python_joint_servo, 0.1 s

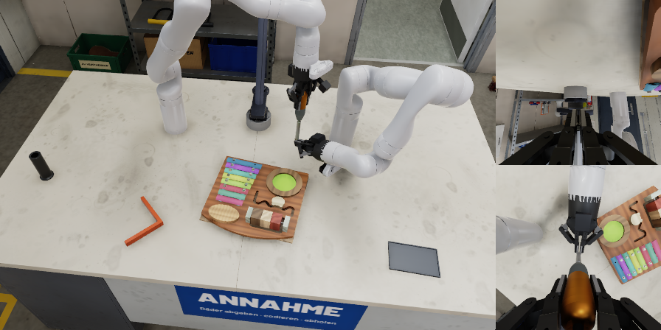R joints 47 36 -55 79 31 79 -52, 169 153 269, 2 3 -100, 76 -65 0, 34. L joints -22 57 -22 128 -27 52 -16, 185 167 88, -64 -64 -43, 71 -71 0, 4. Camera 1191 87 1103, -65 -7 -75, -11 99 0
right.servo_j([0.815, 0.628, -0.966, 1.382, 0.538, 1.371, -0.912])
right.gripper.move(0.034)
left.servo_j([-0.391, 0.996, -0.379, 2.239, -0.467, 0.915, -0.283])
left.gripper.move(0.004)

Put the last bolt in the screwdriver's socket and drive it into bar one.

right.servo_j([0.811, 0.630, -0.965, 1.394, 0.538, 1.361, -0.913])
right.gripper.move(0.000)
left.servo_j([-0.394, 0.997, -0.379, 2.237, -0.466, 0.925, -0.283])
left.gripper.move(0.000)
